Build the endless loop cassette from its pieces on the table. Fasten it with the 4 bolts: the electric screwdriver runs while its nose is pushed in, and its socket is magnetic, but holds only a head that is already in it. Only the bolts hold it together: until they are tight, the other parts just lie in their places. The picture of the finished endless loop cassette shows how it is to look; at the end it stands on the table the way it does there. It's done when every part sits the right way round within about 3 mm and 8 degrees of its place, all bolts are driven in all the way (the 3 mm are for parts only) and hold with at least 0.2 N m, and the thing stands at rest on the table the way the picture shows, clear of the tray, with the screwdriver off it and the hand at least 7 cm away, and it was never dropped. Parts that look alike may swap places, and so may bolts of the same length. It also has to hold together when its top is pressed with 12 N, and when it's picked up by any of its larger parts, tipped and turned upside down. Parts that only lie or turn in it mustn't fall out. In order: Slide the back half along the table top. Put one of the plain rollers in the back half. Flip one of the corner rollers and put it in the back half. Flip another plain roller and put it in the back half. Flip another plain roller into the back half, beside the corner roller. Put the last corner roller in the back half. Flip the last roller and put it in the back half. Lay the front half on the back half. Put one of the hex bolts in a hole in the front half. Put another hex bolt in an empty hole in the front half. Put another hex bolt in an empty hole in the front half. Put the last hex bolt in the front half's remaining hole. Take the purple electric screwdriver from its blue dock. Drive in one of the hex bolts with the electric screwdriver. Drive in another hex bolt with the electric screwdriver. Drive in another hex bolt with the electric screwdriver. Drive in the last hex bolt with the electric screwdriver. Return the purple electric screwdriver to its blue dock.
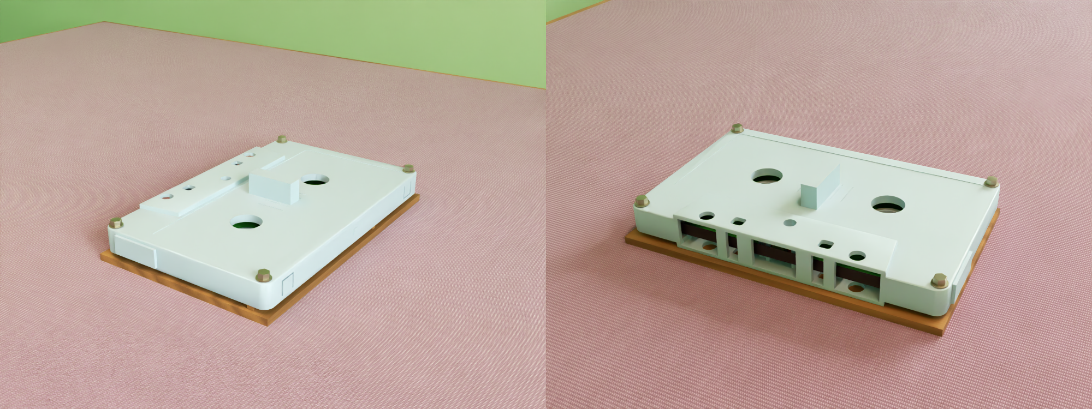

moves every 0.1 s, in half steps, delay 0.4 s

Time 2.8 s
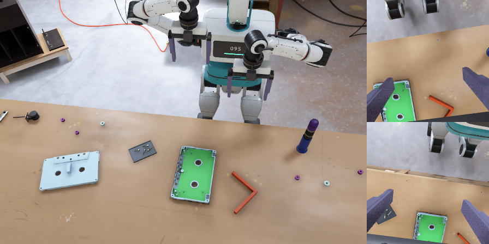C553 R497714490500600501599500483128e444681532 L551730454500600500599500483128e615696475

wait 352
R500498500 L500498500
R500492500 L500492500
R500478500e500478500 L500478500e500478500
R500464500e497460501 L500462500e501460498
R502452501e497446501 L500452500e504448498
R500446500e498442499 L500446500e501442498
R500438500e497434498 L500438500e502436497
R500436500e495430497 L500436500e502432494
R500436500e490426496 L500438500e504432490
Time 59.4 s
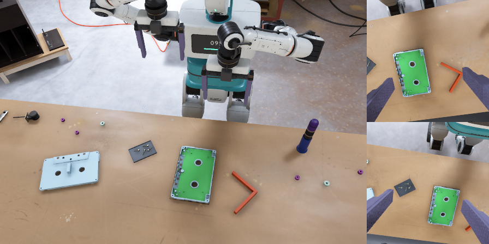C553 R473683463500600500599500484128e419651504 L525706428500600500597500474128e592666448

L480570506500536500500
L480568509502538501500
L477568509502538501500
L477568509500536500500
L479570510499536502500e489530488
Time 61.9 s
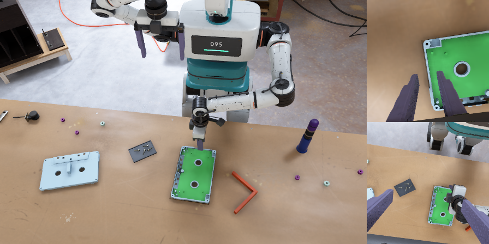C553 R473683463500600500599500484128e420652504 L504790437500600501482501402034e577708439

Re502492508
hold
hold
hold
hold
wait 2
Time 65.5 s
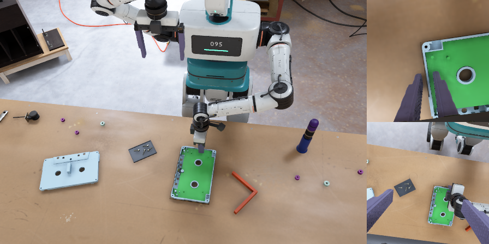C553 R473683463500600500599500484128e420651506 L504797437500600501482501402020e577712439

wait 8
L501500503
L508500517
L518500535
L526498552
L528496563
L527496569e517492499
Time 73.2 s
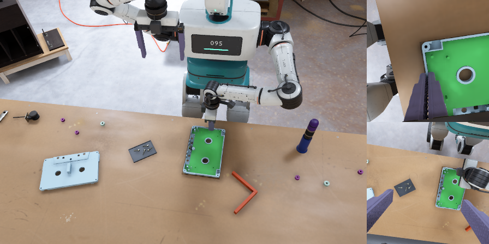C553 R473683463500600500599500484128e419650506 L517797465500600500482501402013e585711439

L502472501
L504448498500496500500
L513430491500490500504
L531436477500488500505
L557462458500488500500
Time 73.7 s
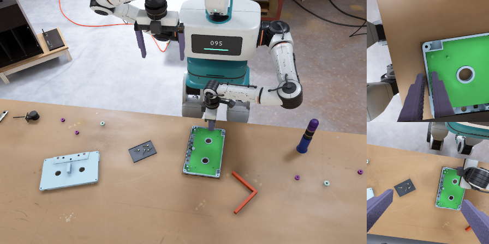C553 R473683463500600500599500484128e419650506 L517794465500600500482500402014e585710439

L576486444501488498504
L582498439501488498500
L582502439500488500504e593492526
Re500500500 L581504440500488500500
L584502440498488499504e580494535
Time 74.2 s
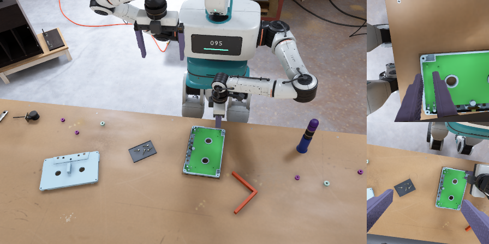C553 R473683463500600500599500484128e419650506 L528782456500600500492500400023e601703440

Re504506500 L585500438499488497500
L583496437498488499504e565492539
L581498440500488500500
L578496438500488500505
L579502439501488498500
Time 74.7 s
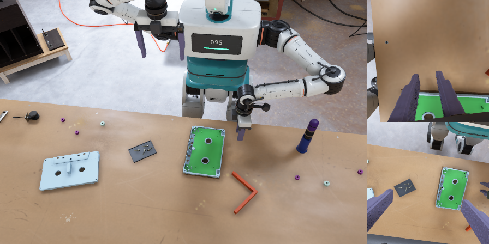C553 R473683463500600500599500484128e419649506 L551782439500600500503500400031e625702449

L579500439499488497504
L578500441498486499500
L579500439498486499504
L581502436498488499500
L581504436498488499504e511496512
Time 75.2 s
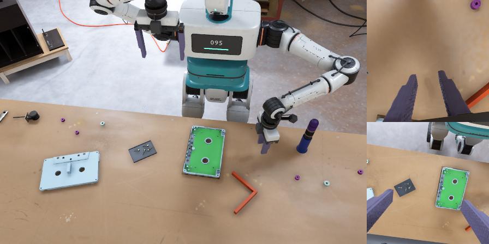C553 R473683463500600500599500484128e419650506 L573782423500600501515501401044e638702459

Re503504499 L580502437498488499500
L572510447498488499500e502502501
L557532458500488500500
L537544472498490499500
L518546487
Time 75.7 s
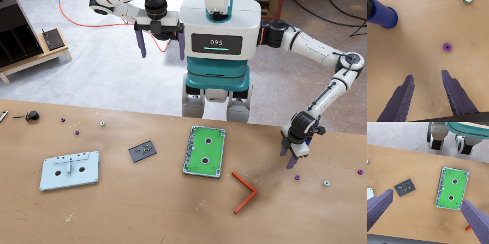C553 R473683463500600500599500484128e419650506 L594782406500600501527501404052e643702463

L503532495498498499505
L500516500
hold
hold
L498500499500500500497
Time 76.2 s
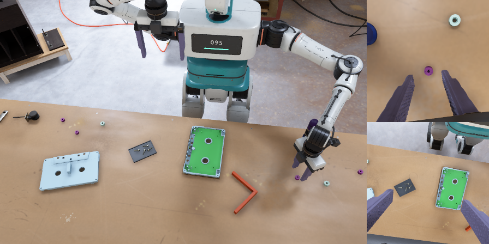C553 R473683463500600500599500484128e419650506 L603791399500600501533501406052e641706462

hold
hold
L500500500500500500507
hold
hold
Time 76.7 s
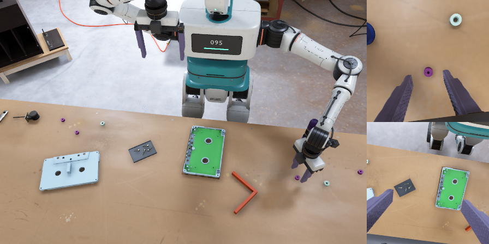C553 R473683463500600500599500484128e419650506 L603792399500600501533501406057e641706462

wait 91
L500500500500500500477
L502512501
L504530500500500500476
L506538502
L504534500
L502520501
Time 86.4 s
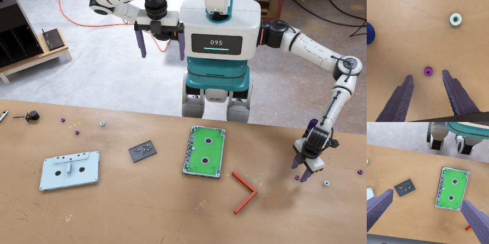C553 R473683463500600500599500484128e419650506 L603792399500600501533501406054e641706462

hold
hold
L500500500500500500470
hold
hold
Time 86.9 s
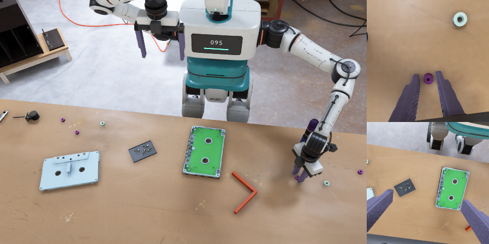C553 R473683463500600500599500484128e419650506 L604800399500600501533501406030e641709461

hold
hold
hold
hold
hold
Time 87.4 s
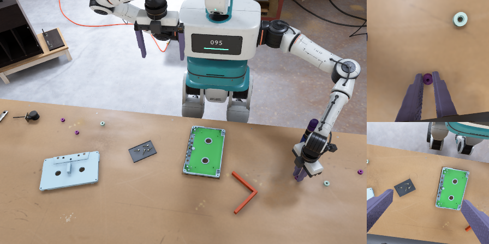C553 R473683463500600500599500484128e419650506 L604800399500600501533501406018e641709461

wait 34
L500498500
L500482500500502500500
L500458500
L496434502500506500500
L490418505500510500500e507466507
Re503504499 L464430522500514500500
L435458542500516500500e498482499
Re506510502 L421484556503514499500
L415490555502514501500e485488486
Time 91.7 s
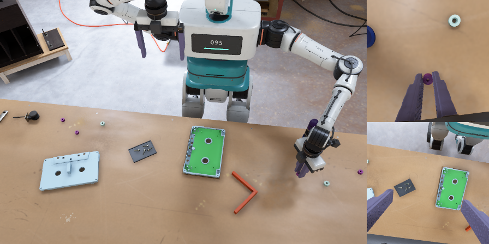C553 R473683463500600500599500484128e419649506 L603787400500600500529500404018e643704463

Re504508500 L415502559503514499500
L413498558502512501500e475490477
L415506559502512501500
L416502558502514501500
L413504558502514501500
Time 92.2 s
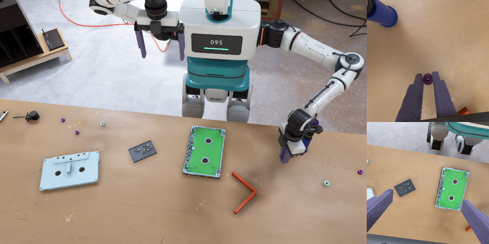C553 R473683463500600500599500484128e419650505 L583780413500600500516500401018e641702461

L411504557502512501500
L412500555500512500500
L414498557499514502500e438494463
L412496555501514503500
L412496555502512501500
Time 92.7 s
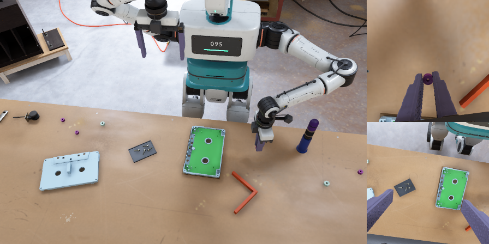C553 R473683463500600500599500484128e420651505 L559781430501600501504501400018e630702452

L412500555502512501500
L414506557502514501500
L429524547502514501500
L448544533499512502500
L471548519499508502500
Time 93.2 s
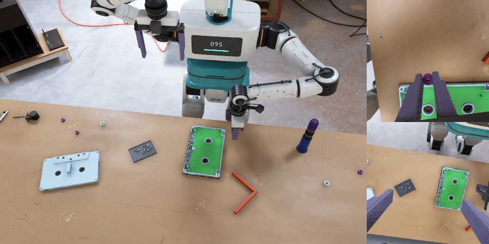C553 R473683463500600500599500484128e420651505 L536781445501600500491500400018e610701442

L490542508e487518499
L501526503501502503500
hold
L501502498
hold
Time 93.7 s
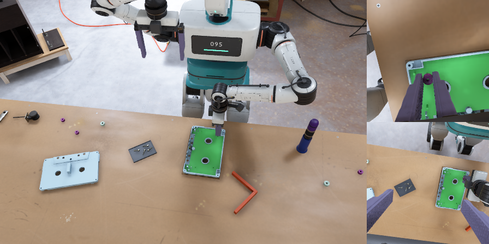C553 R473683463500600500599500484128e420650505 L524790453501600500483500402018e596707439

hold
hold
hold
hold
hold
hold
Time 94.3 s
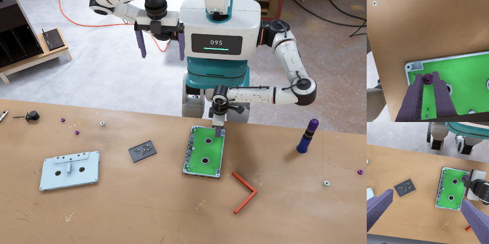C553 R473683463500600500599500484128e419650505 L524792453500600500482500402018e596708439

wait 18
L502502501
L502506501
L501508503
L499508502
L500506500
L500506500
L500508500
L500510500
L500510500
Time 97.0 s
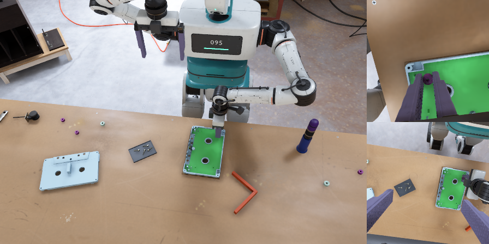C553 R473683463500600500599500484128e419650505 L524793453500600501482500402018e596709439

L500510500
hold
hold
hold
hold
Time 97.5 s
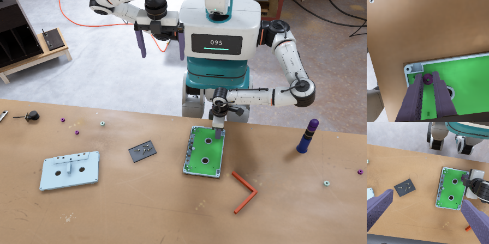C553 R473683463500600500599500484128e419650505 L524796453500600501482500402018e596710439

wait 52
L500500500500500500514
L500500500500500500505
hold
hold
hold
hold
R500500500500500500497
R492510502500504500500 L500488500
R478526505500512500491 L499466497
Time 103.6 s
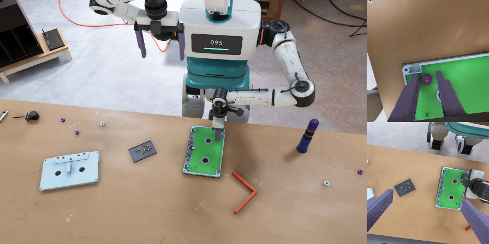C553 R473683463500600500599500484128e419650505 L524796453500600500482500402023e596710439

R460546507500520500500 L505442496
R443562511500526500486 L513426494
R435572513500532500500 L538436489
R433578512501534498494e447554542 L566462478
R433578512500534500500 L589482472501500498500e591482528
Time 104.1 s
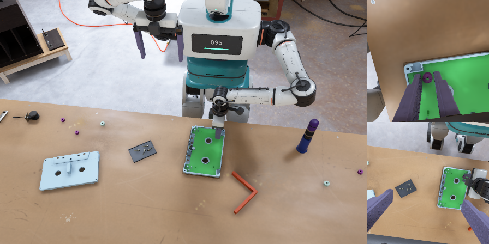C553 R469687464500600500597500478119e414653508 L524791453500600500482500402023e597707439

R429576514500532500493 L598492473
R428574516500532500500 L600494474
R428574516502534501494 L600496474
R429574514502534501500 L593494477
R428576513502534501494 L584494480
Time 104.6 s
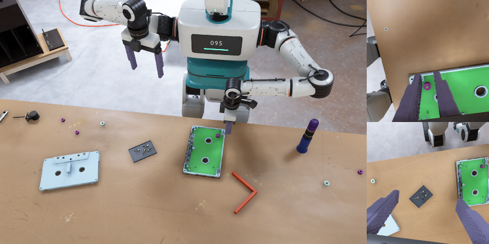C553 R451708467500600500586500450100e399669519 L540779448500600500482500402023e618700445

R429578511499534502500 L566494485e550494544
R430578512499534502494 L548496488
R429574511500534500500 L527498491
R427572510502532501493 L510500495
R429574511501532503500
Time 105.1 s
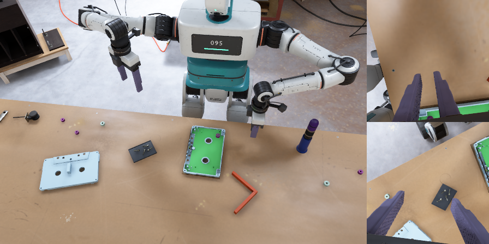C553 R431729471501600501566500425088e391688532 L565777442500600501482501402023e639700460

R430574512499534502494
R433574512499534502500
R432574513500534500494
R432574513500534500500
R433576516501534503494
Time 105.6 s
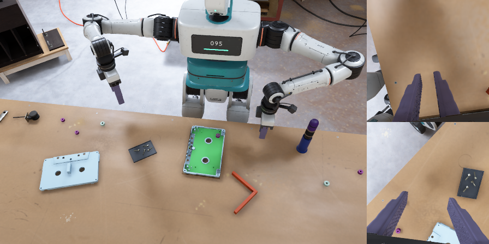C553 R412749474501600501539500408069e390704545 L570777440500600501482501402023e641700462

R432576513501532503500
R433576512499532502497
R442576508499532502500
R460576507499530502500
R479566503499522502500
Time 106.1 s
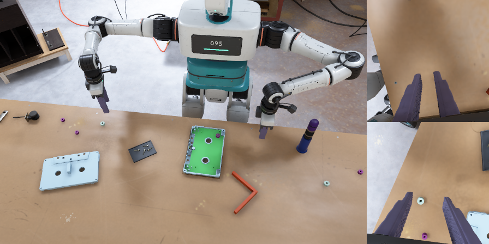C553 R393770479501600501508501400057e392711554 L570777440500600501482501402023e641700462

R491550499499512502500
R497530498
hold
hold
hold
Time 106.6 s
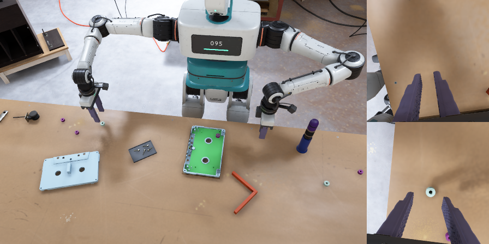C553 R381790481501600501482501402054e392710554 L570777440500600501482501402023e641700462

hold
R500500500
hold
hold
hold
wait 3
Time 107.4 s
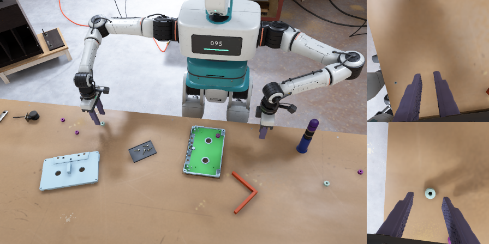C553 R381792481501600501482501402054e392710554 L570777440500600501482501402023e641700462

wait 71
R501506498500500500481e499492497
R503522495
R505536492500500500479
R503536495
R501526498
R502514501
hold
hold
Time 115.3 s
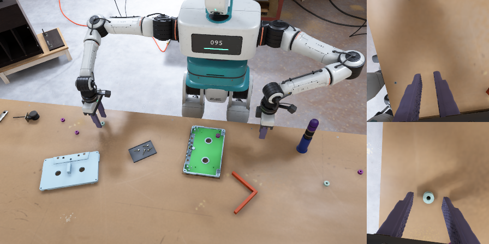C553 R382798479501600501482501402037e391708551 L570777440500600501482501402023e641699462

R500500500500500500467
hold
hold
hold
hold
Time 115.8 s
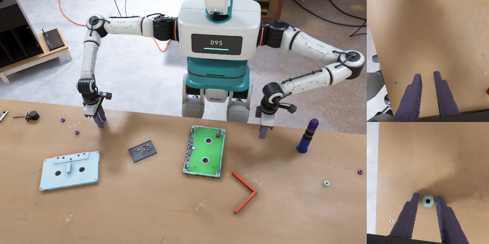C553 R382800479501600501482501402021e391708551 L570777440500600501482501402023e641699462

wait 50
R500486500499500497500 L497500498501496503500
R503464499498500492500 L490500496501488506500
R508440498496500483500 L484500495501480510500
R513424499496500473500 L478498490503472514500
R530428493495500466500 L473498490505468515500
R554446482497500465500 L470498491506468516500
R578466474495500463500 L470498491508468517500
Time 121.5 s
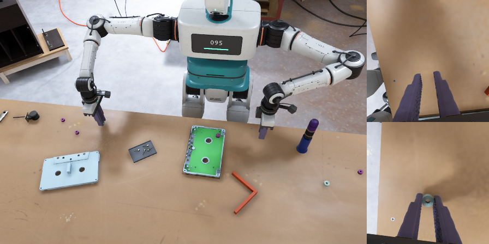C553 R383795479505600499482500402020e391709553 L568777440497600501488501401023e642700462

R593480469493498462500 L473498487508466517500
R601486468494498461500 L473496490509466515500
R603486466494500461500 L473496490509466515500
R604486467493500462500 L470496491511468516500
R606484468493500462500 L473496490512468515500
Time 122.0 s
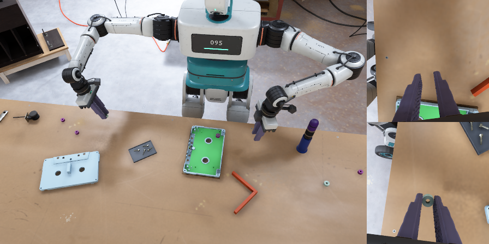C553 R397780475535593494482501402020e391708552 L561777437482598504517507402023e643702463

R603482469493500462500 L473496490515468514500e502500501
R600480467493500462500 L473496490514468516500
R600482467493502462500 L473496490514468516500
R603484469493502462500 L472496492516470515500
R603486469493500462500 L471494489519470515500
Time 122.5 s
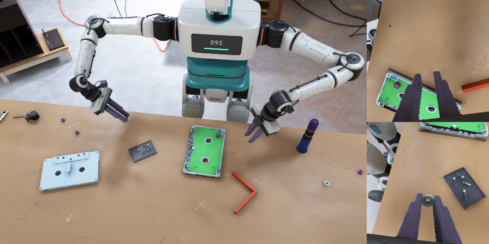C553 R425776466565575490484501401020e390705545 L554776434467594506545521413023e643703463

R600484467493500462500 L473494487519470515500
R600482467493500462500 L473494490519470515500
R599478468493502462500 L473494490519472515500
R599478468493502462500 L473496490520472513500
R599482468493500462500 L474494488522472514500
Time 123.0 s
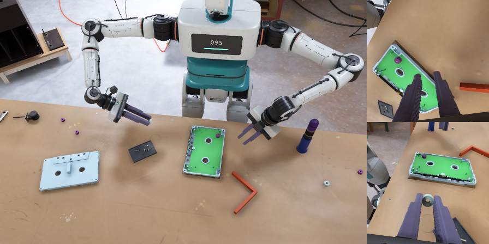C553 R452771457587548487484501401020e389704532 L546774431452588509563541435023e643706463

R594486472494500465500 L473494490522474514500
R587490480494502468500 L475496491522474514500
R570494488495502478500 L473494497525474513500
R552496493498502489500 L475494503525474513504e500504500
R531498496e508506484 L475494510525476513500
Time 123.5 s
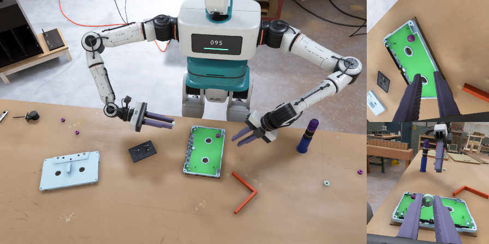C553 R479766448598514485485501401020e393712514 L539773429439579511571560463023e642709463

L475494513527478513500
R502500501500500500500 L474494514527478513500
L476496515527478513503
L476492515529478514500
L477494514530480512500
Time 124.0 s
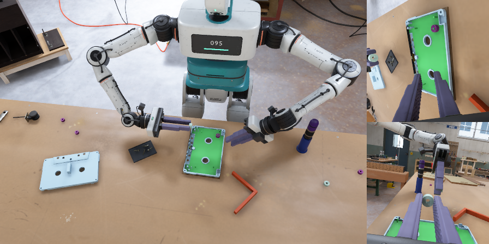C553 R494764445599500484484500401020e396717507 L532772429427568512568573496023e642710462

L477494514530482512500
L476492515530482512500
L478492517532482513500
L478492517532484513500
L477494514532486513500
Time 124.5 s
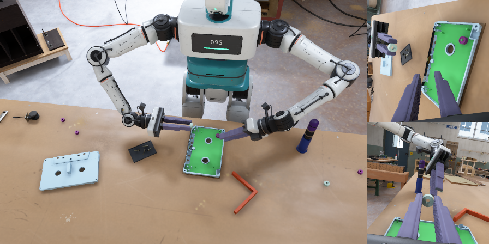C553 R494764445599500484484500401020e396717507 L525770433418555514557577530026e642714464

L475492513533486512505
L476492511533486512500
L477492514533488512500e496536507
L477494514535488513500e494548513
L478494517535490513500e495550516
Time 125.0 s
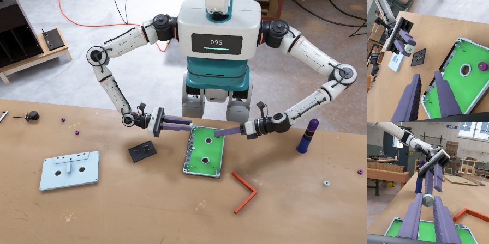C553 R494764445599500484484500401020e396717507 L519768438410541515541569560026e641720464

L479492515535490513500e492548516
L477492514536492511500e489548517
L476492511536494511500e486550517
L477494509535494513503e483552520
L477494507535494513500e480552520
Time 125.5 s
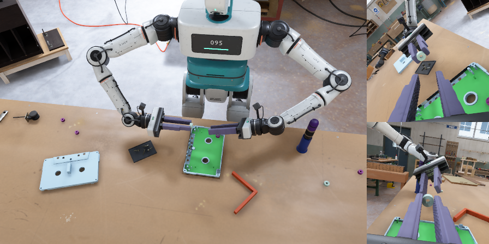C553 R494764445599500484484500401020e396717508 L513766442405526516527549583031e640731467

L473494504536496511500e474552519
L472496503534498510500e471552515
L472496503531498511495
L472496506523498508500e473538513
L471496505514498504500
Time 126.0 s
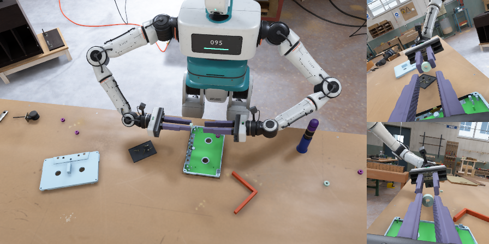C553 R494764445599500484484500401020e396717508 L506764445402510516518520596031e634745472

L476498504506498502505
hold
L499500502
hold
hold
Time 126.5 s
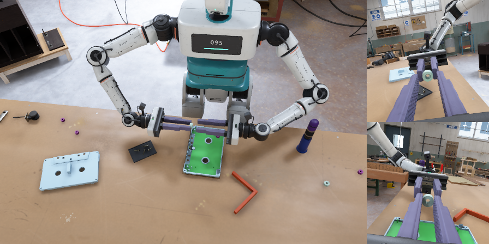C553 R494764445599500484484500401020e396717508 L498763446401500516516500599029e628753474

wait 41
L498500499
L493500500
L487500501
L486500500
L487502501
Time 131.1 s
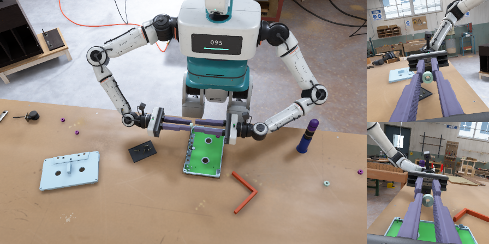C553 R494764445599500484484500401020e396717508 L498763446401500516516500599029e628753474

L490502501
L493500500
L497500501
hold
L500500500500500500471
